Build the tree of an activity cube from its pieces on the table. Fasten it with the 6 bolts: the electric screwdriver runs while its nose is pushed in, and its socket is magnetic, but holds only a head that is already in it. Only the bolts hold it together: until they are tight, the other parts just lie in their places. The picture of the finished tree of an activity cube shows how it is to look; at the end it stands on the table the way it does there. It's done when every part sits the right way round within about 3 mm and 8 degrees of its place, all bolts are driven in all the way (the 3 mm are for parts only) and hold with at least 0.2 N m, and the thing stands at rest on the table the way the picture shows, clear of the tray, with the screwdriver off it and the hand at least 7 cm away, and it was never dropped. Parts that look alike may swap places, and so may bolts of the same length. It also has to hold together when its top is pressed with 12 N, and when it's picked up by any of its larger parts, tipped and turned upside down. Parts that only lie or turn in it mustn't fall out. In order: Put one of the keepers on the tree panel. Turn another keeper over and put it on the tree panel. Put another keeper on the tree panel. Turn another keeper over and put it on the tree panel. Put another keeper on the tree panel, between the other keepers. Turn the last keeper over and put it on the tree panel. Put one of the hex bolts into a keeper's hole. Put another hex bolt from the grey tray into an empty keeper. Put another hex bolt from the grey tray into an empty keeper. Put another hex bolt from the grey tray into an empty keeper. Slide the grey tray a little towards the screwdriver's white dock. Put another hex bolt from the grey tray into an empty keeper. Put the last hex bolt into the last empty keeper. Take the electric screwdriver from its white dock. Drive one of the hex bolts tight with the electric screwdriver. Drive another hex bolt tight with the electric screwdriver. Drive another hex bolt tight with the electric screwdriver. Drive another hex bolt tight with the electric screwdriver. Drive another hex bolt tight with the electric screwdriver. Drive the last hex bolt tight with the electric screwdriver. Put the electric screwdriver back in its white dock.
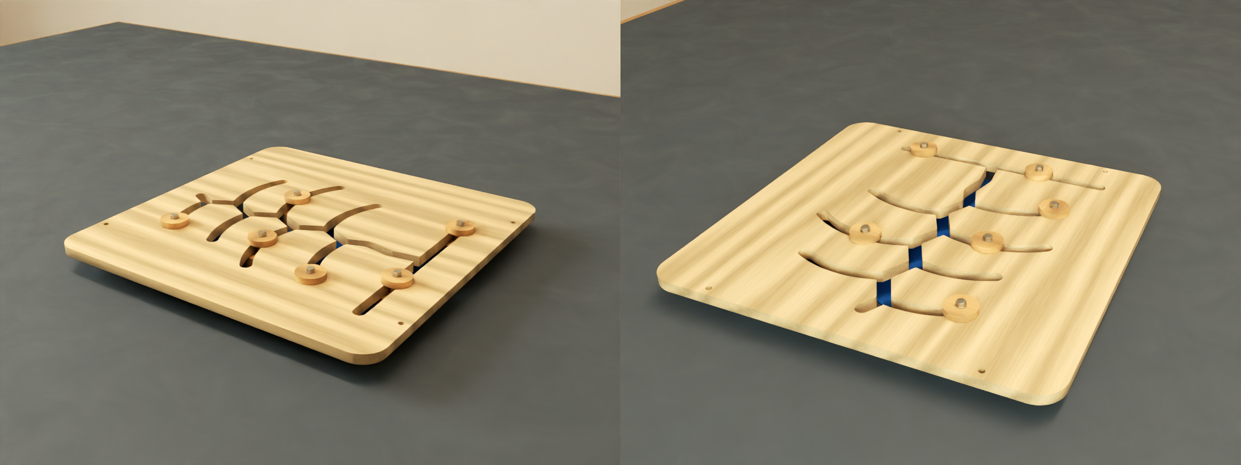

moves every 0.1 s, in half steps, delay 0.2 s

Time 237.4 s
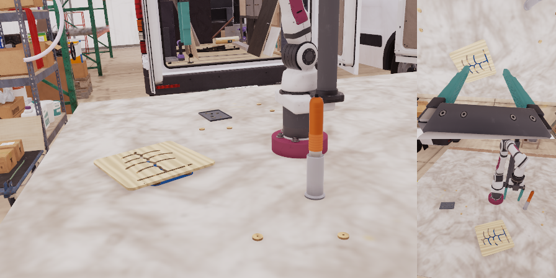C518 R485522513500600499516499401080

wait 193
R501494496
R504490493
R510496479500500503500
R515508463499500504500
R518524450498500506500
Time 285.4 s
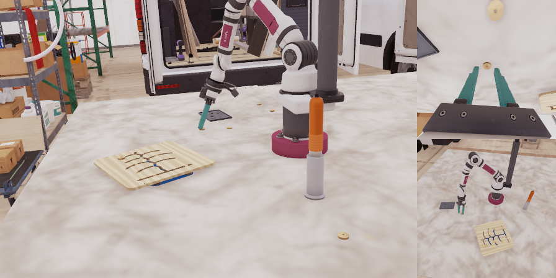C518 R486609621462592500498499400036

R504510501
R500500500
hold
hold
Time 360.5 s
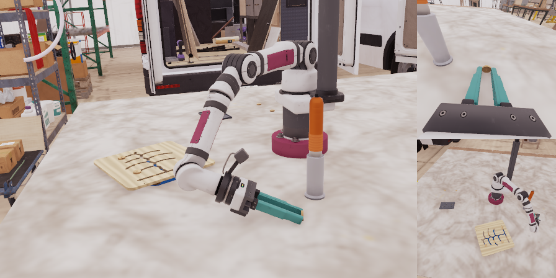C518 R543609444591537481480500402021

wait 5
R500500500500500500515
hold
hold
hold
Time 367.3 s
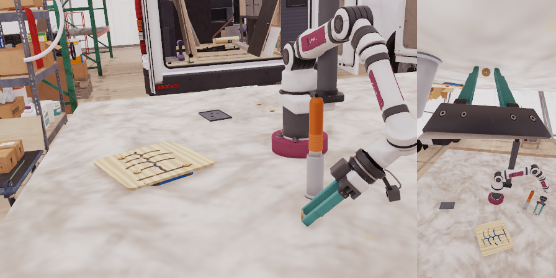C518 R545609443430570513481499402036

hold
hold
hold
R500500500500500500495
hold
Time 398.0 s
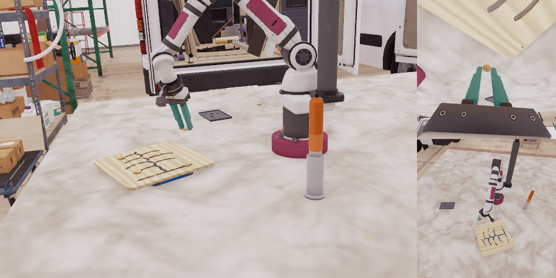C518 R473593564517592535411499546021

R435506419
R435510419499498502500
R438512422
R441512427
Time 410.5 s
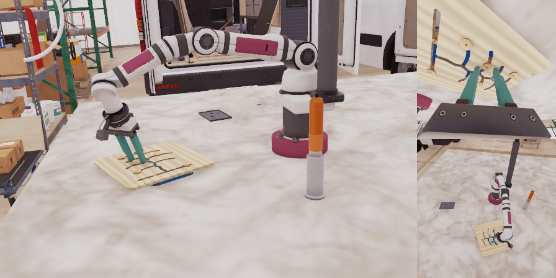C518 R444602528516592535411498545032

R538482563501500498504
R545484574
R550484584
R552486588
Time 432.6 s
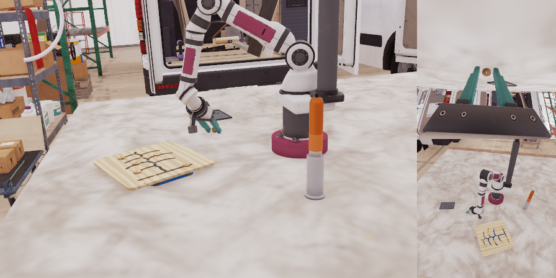C518 R499609609530570565410499544031

R500500500500500500495
hold
R500500500500500500495
hold
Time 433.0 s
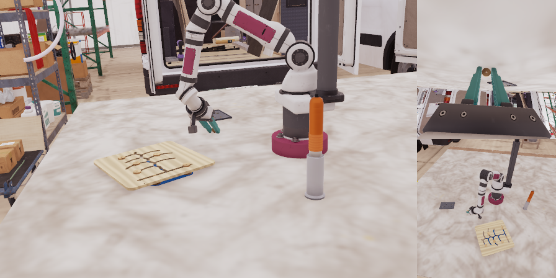C518 R499609609530570565410499543021

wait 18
R498496499499500502500
R497488497
R495480488496500505500
R489472475490496505500
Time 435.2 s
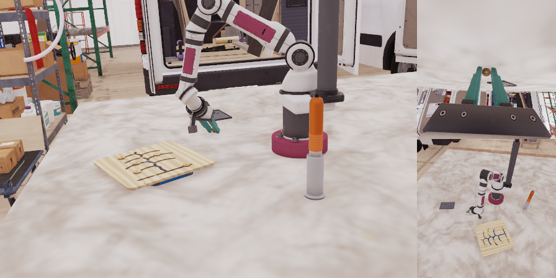C518 R499609609530571564410498543021

R482468459484492507500
R478468439477490509500
R474472423470488511500
R468476410464484512500
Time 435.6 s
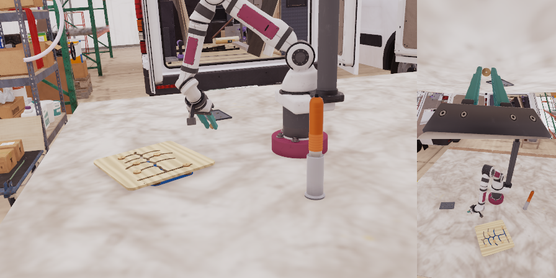C518 R496602602523577559408497540021

R465478402461482512500
R463482398457480511500
R463486398455480509500
R460486396454480508500
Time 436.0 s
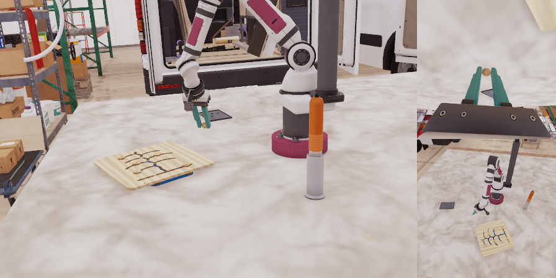C518 R489597582510591540404498528021

R460488393454480508500
R462492393452480507500
R462494393452480504500
R463496395453480503500
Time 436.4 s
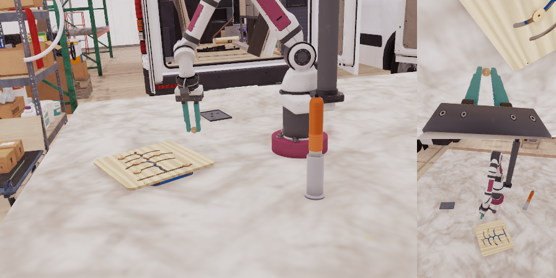C518 R481594560500600510401499514021

R461498397452480501500
R461500397452480501500
R463502395452480498500
R464504397453480497500
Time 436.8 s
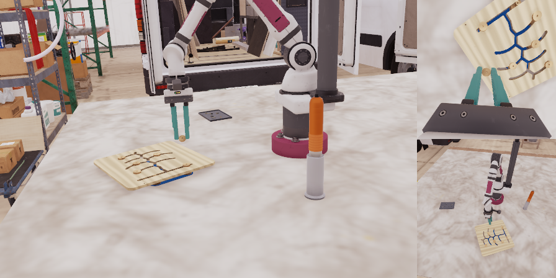C518 R473594537501597477400501499021

R465506405456480497500
R466508414460482495500
R469512425465486494500
R475516437471490497500
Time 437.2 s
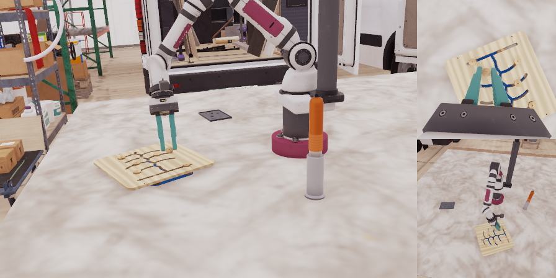C518 R465595516510585449401501483021

R480520452479492498500
R484522466484494497500
R488520477488498498500
R493516486
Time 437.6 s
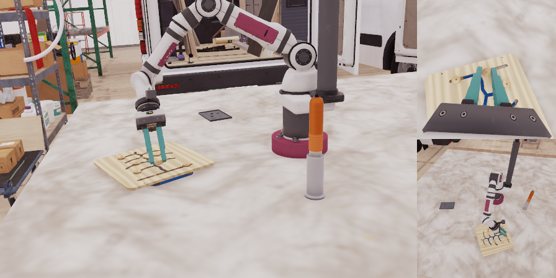C518 R460598504518574435403501475021

R497510495497500500500
hold
hold
hold
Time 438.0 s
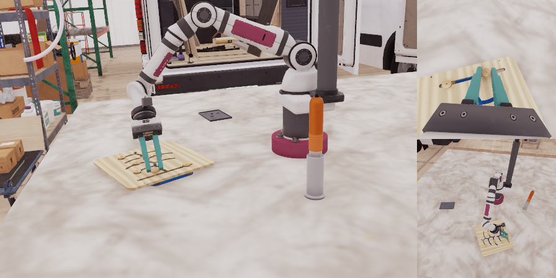C518 R459601502519571432403501474021

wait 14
R500504500
R500508500
R500508500
R500508500
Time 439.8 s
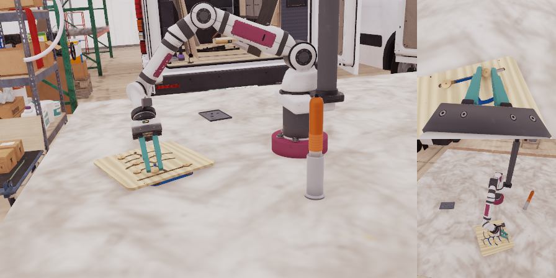C518 R459602502519571432403501474021

R498508499
R498508499
R500508500
R500500500
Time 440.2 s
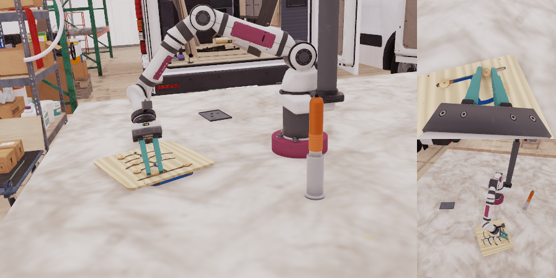C518 R459604502519571432403501474021

hold
hold
hold
hold
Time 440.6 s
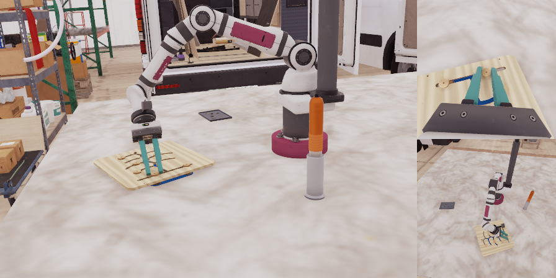C518 R459604501519571432403501474021

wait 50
R500500500500500500514
R500500500500500500511
hold
hold
R500500500
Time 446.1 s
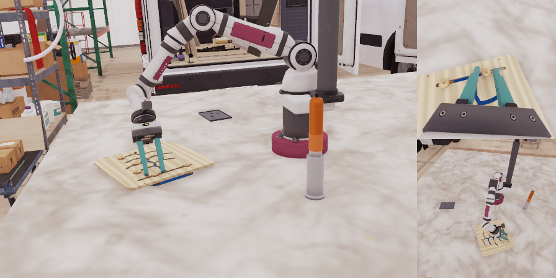C518 R459603502519571432403501474035

R500494503
R502488507
R505482522501496498507
R508476541503490500500
R511476559506484502500
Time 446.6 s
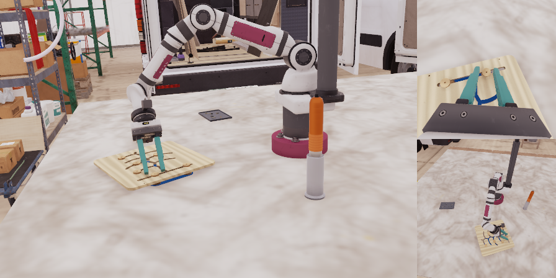C518 R459602503519571432403501474032

R515480575509480502528
R516480589510474503500
R517482601510472503500
R516486608512470505500
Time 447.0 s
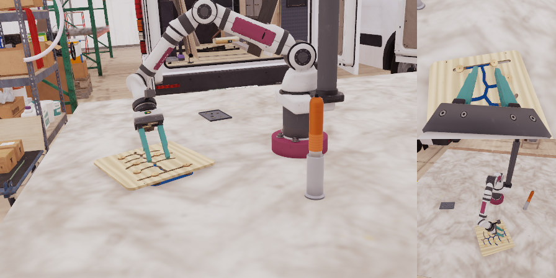C518 R462597517525575438407501463053

R517490611512470505500
R519490610512470505500
R519492610510470506500
R519492610510470506500
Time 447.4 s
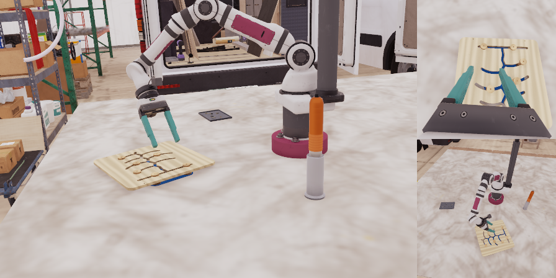C518 R465594540533580450417500445060

R519494608510470506500
R519496610511470509500
R521496612511470509500
R521498612509470508500
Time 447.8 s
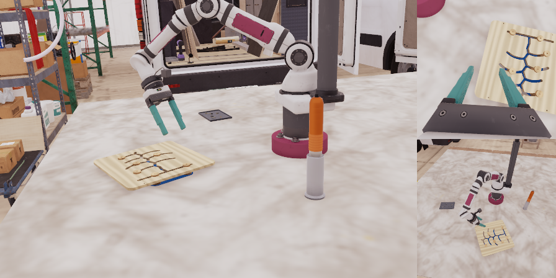C518 R469592563538585463430500428060

R519500610509470508500
R518502609508470509500
R517502611508470509500
R515504612507470511500
